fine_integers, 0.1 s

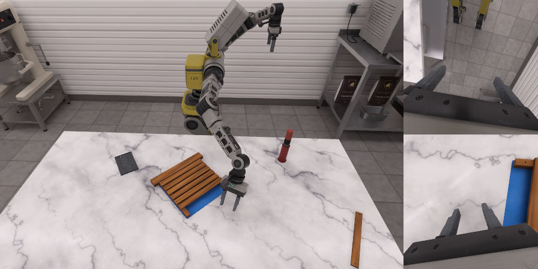R 134 -821 56, -20 -42 -88, -90 44 0, 50. L 394 83 418, 0 0 -100, 0 100 0, 110. Base. Camera 64 -1430 987, -5 76 -65, 100 6 -1
13388,-82132,5602,14339,-22963,3564,4985,39362,8297,41838,-68,-31400,-15,11000,0,0,0

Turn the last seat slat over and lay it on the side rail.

13479,-82086,5604,14334,-22955,3557,4985,39448,8303,41798,-66,-31383,-12,11000,4108,0,15
